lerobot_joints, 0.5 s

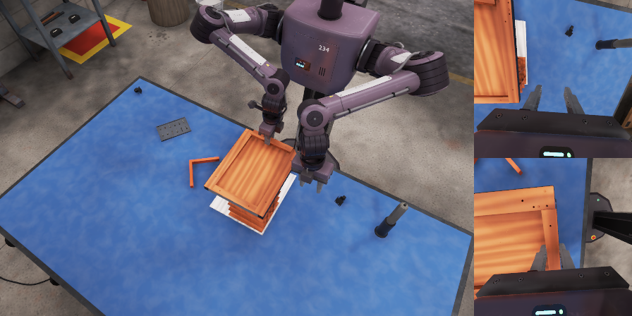R joints 115 16 -115 120 -64 12 99, 354 -37 181, 0 -3 -100, -100 -5 0, 24. L joints 130 26 -130 91 -77 31 -33, 525 206 297, -1 12 -99, -3 99 12, 45. Torso joints 730. Base. Camera 1048 315 1186, -45 -34 -83, -55 83 -4
{"right_j1.pos": 115.3, "right_j2.pos": 16.1, "right_j3.pos": -115.4, "right_j4.pos": 120.4, "right_j5.pos": -64.0, "right_j6.pos": 12.3, "right_j7.pos": 98.9, "right_grip.pos": 22, "left_j1.pos": 129.8, "left_j2.pos": 26.1, "left_j3.pos": -129.5, "left_j4.pos": 91.4, "left_j5.pos": -76.8, "left_j6.pos": 31.0, "left_j7.pos": -32.7, "left_grip.pos": 41, "t1.pos": 730.5, "forward.pos": 0.0, "left.pos": 0.0, "turn_left.pos": 0.0}

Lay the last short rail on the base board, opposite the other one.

{"right_j1.pos": 114.2, "right_j2.pos": 17.5, "right_j3.pos": -116.3, "right_j4.pos": 120.6, "right_j5.pos": -62.6, "right_j6.pos": 10.8, "right_j7.pos": 97.7, "right_grip.pos": 1, "left_j1.pos": 129.8, "left_j2.pos": 26.1, "left_j3.pos": -129.5, "left_j4.pos": 91.5, "left_j5.pos": -76.8, "left_j6.pos": 30.9, "left_j7.pos": -32.7, "left_grip.pos": 41, "t1.pos": 730.5, "forward.pos": 0.0, "left.pos": 0.1, "turn_left.pos": 0.0}
